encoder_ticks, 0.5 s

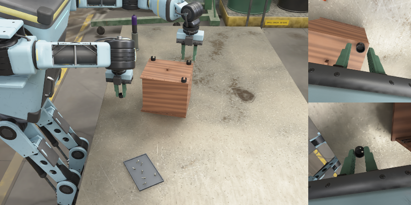R joints 105 -7 -117 98 -97 64 25, 317 84 76, 0 0 -100, 99 -14 0, 21. L joints 103 21 -84 59 -96 91 -63, 619 177 219, 0 0 -100, 98 -19 0, 37. Torso joints 471. Base. Camera 494 -1042 881, -2 80 -60, 100 2 0
3247,1974,717,3160,946,2777,2329,21,3220,2285,1088,2724,955,3081,1330,37,471,0,0,2048

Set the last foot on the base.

3363,2031,843,3216,1073,2872,2196,0,3227,2479,1105,2921,973,3111,1332,37,471,0,0,2048
